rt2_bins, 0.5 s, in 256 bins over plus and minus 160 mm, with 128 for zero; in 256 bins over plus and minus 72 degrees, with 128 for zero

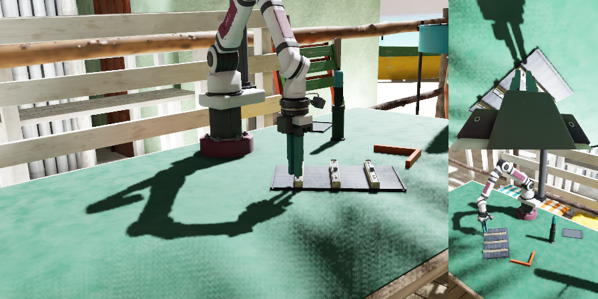R 400 -94 46, 0 0 -100, -100 8 0, 10. Camera 1165 -850 396, -78 56 -26, 60 80 -5

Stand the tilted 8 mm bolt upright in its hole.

0 128 128 124 128 128 135 222
